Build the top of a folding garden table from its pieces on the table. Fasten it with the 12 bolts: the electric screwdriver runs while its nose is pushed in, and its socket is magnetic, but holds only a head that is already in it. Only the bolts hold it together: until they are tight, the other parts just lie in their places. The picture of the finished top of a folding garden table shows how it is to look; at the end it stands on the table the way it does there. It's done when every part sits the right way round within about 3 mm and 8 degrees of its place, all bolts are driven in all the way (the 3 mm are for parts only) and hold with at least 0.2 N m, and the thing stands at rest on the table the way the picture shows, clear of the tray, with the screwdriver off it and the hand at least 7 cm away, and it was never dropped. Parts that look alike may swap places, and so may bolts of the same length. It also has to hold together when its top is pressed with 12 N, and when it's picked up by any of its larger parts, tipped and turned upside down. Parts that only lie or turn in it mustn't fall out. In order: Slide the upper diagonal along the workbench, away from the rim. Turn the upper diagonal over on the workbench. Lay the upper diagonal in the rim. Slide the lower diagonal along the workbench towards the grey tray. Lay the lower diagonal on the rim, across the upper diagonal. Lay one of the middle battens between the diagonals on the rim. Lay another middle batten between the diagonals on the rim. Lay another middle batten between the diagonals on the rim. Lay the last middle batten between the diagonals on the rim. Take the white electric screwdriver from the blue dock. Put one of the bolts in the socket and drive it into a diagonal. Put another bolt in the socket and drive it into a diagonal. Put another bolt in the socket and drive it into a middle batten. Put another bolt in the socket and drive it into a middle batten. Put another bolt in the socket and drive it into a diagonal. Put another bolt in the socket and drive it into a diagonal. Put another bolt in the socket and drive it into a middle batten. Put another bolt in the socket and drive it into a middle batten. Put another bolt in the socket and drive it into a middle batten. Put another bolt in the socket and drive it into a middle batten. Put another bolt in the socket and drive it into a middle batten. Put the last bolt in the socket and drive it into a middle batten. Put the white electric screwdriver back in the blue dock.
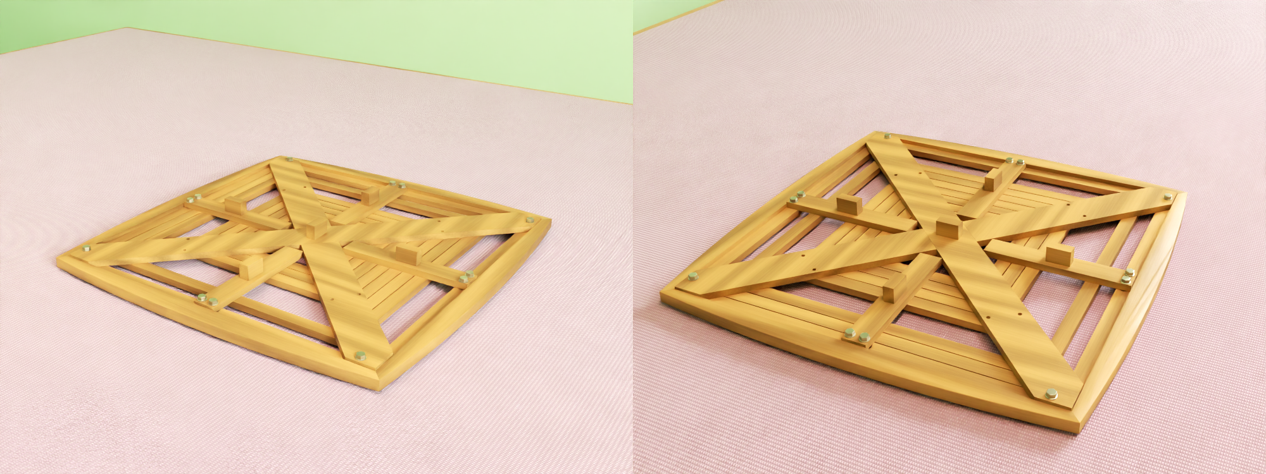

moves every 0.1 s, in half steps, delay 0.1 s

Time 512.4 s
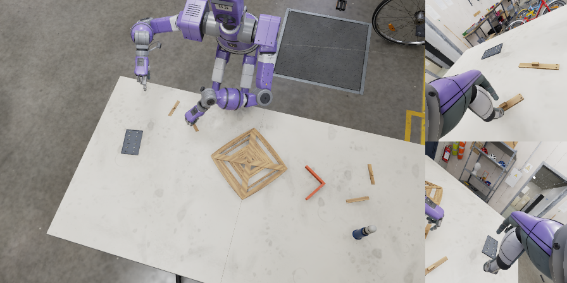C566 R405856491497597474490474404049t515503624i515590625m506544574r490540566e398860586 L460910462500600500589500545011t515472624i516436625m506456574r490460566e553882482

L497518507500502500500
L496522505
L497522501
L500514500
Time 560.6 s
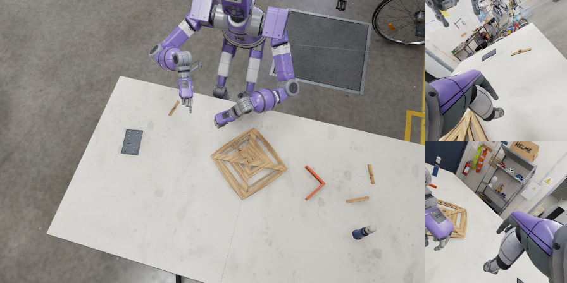C566 R461851457502597474506474404049t515503624i515590625m506544574r490540566e418857534 L495901457494600501599506511011t515472624i515435625m506456574r490460566e583876489

R499434502 L433498585499534497500
R500442500 L432498587500534496500
R500454500 L433498585499534497500
R501464498 L433498585499536497500
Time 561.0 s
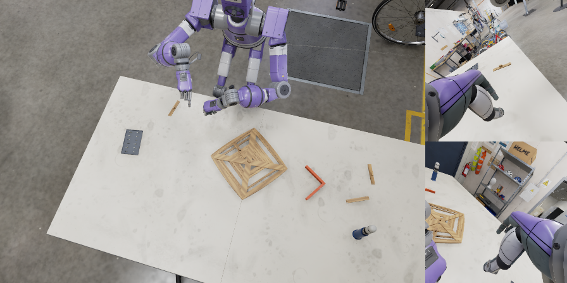C566 R461838457501597474506474404049t515503624i515590625m506544574r490540566e420849529 L481900475497600501599503486011t515472624i515435625m506456574r490460566e571877489

R498476499 L434498584499534497500
L435498586497534496500e428490501
L444500575499530497500
L456500559498524499500
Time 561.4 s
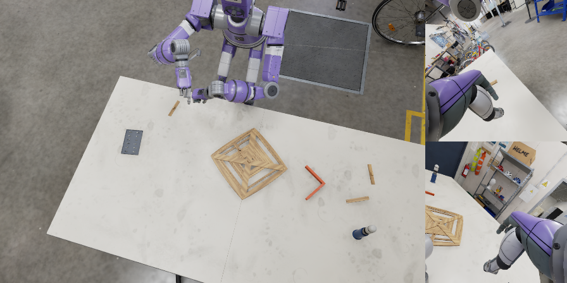C566 R461834457502597474506474404049t515503624i515590625m506544574r490540566e420847528 L468900493500600500593500462011t515472624i515435625m506456574r490460566e556876489

L473500538500514500500
L488500516500506500500
hold
hold
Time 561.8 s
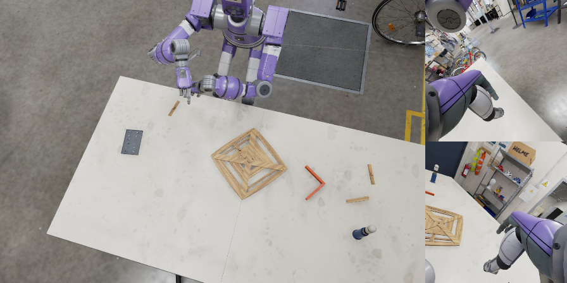C566 R461834457502597474506474404049t515503624i515590625m506544574r490540566e420847528 L463900500500600500589500454011t515472624i515435625m506456574r490460566e552875490

hold
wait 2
B503497500
B508491500
B514483501
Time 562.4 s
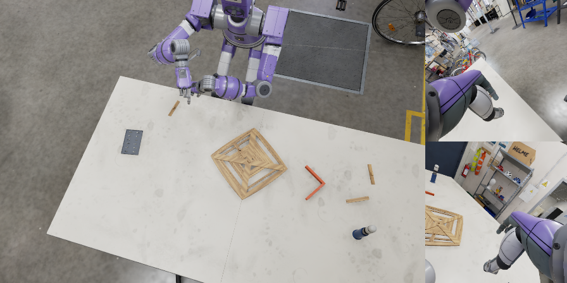C566 R461834457501597474506474404049t515503624i515590625m506544574r490540566e418847527 L462900499500600500589500454011t515472624i515435625m506456574r490460566e550875489

B520476501
L496502498 B524471501
R500500500 B527467501
B528466502
